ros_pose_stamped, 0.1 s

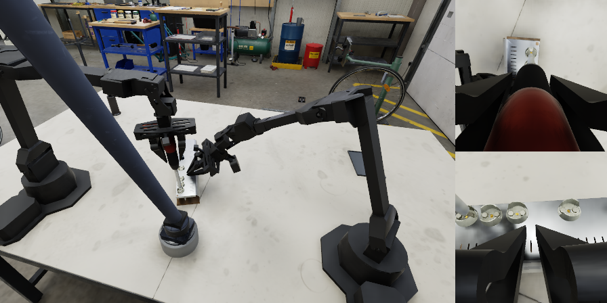R 208 50 52, -27 65 -71, 92 38 0, 8. L 134 60 173, 2 -5 -100, -39 92 -5, 35. Camera -310 -211 571, 77 20 -60, 26 -97 1
right_pose: {position: {x: 0.2082, y: 0.0497, z: 0.0521}, orientation: {x: -0.513, y: -0.768, z: -0.213, w: 0.318}}
right_gripper: {position: 0.0084}
left_pose: {position: {x: 0.1336, y: 0.0603, z: 0.1730}, orientation: {x: -0.199, y: 0.980, z: -0.025, w: 0.003}}
left_gripper: {position: 0.0346}

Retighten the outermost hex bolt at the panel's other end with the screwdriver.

right_pose: {position: {x: 0.2082, y: 0.0494, z: 0.0521}, orientation: {x: -0.513, y: -0.768, z: -0.213, w: 0.318}}
right_gripper: {position: 0.0082}
left_pose: {position: {x: 0.1336, y: 0.0604, z: 0.1722}, orientation: {x: -0.199, y: 0.980, z: -0.025, w: 0.003}}
left_gripper: {position: 0.0235}
